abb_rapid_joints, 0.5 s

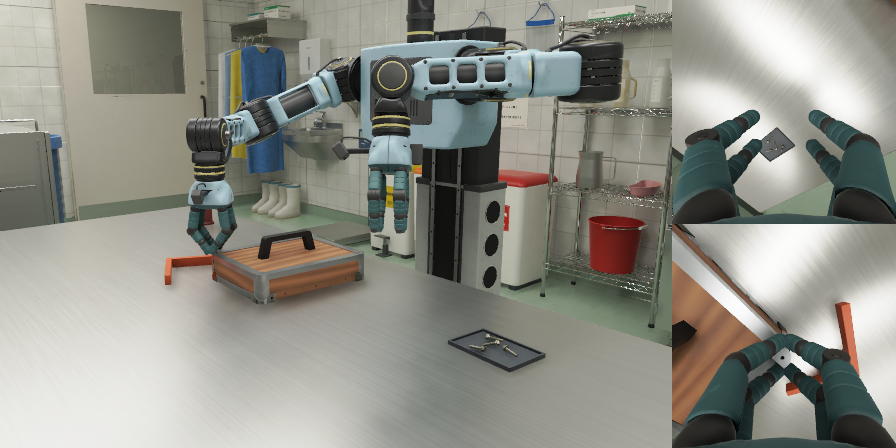R joints 66 15 -71 65 -116 91 -90, 555 -84 70, 0 0 -100, 71 -70 0, 0, tips 19 -4 131, 19 6 131, -19 6 131, -19 -6 131. L joints 88 70 -90 115 -104 88 -94, 464 324 169, 16 15 -98, -74 -63 -22, 50, tips 19 33 131, 19 -33 131, -19 -33 131, -19 33 131. Torso joints 673. Base. Camera 1092 961 366, -62 -76 -22, -77 63 -1
T_ROB_R: MoveAbsJ [66.0,15.5,-70.7,65.2,-116.3,91.0,-89.7], vmax, fine, tool0;
T_ROB_R: g_MoveTo 0.0;
T_ROB_R: Set_thumb [18.8,-3.6,131.3];
T_ROB_R: Set_index [18.6,6.4,131.0];
T_ROB_R: Set_middle [-18.6,5.8,131.0];
T_ROB_R: Set_ring [-18.6,-5.7,131.0];
T_ROB_L: MoveAbsJ [87.9,70.1,-90.4,114.9,-104.2,87.6,-94.2], vmax, fine, tool0;
T_ROB_L: g_MoveTo 50.0;
T_ROB_L: Set_thumb [18.8,33.3,131.1];
T_ROB_L: Set_index [18.6,-32.9,130.9];
T_ROB_L: Set_middle [-18.6,-33.1,131.1];
T_ROB_L: Set_ring [-18.6,33.5,131.2];
Set_torso [672.6];
Set_base [0.0,0.0,0.0];

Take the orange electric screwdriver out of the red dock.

T_ROB_R: g_MoveTo 47.0;
T_ROB_R: Set_thumb [18.8,-32.9,131.3];
T_ROB_R: Set_index [18.6,32.8,131.0];
T_ROB_R: Set_middle [-18.6,32.9,131.0];
T_ROB_R: Set_ring [-18.6,-32.7,131.0];
T_ROB_L: MoveAbsJ [87.8,70.2,-90.3,114.9,-104.1,87.4,-94.3], vmax, fine, tool0;
T_ROB_L: Set_index [18.6,-33.0,130.8];
T_ROB_L: Set_middle [-18.6,-33.2,131.0];
T_ROB_L: Set_ring [-18.6,33.4,131.1];
Set_base [0.0,0.2,0.0];
